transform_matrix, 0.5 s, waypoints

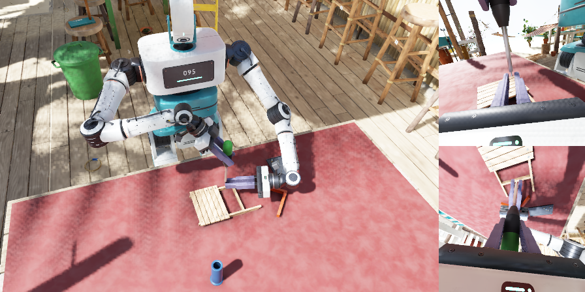R 455 67 256, 27 58 -77, -90 43 0, 35. L 454 64 102, -34 -93 -14, -94 34 0, 14. Base. Camera 1231 -249 1186, -66 23 -72, 32 95 1
right matrix: -0.326 -0.904 0.274 0.455 -0.696 0.427 0.578 0.067 -0.640 -0.002 -0.769 0.256; gripper: 0.035
left matrix: -0.045 -0.939 -0.341 0.454 -0.128 0.344 -0.930 0.064 0.991 0.002 -0.135 0.102; gripper: 0.014
base: 0.000 0.000 0.000

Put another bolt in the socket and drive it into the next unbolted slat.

right matrix: -0.387 -0.862 0.327 0.438 -0.664 0.507 0.550 0.025 -0.640 -0.004 -0.768 0.247; gripper: 0.000
left matrix: -0.044 -0.942 -0.332 0.454 -0.140 0.335 -0.932 0.063 0.989 0.005 -0.146 0.101
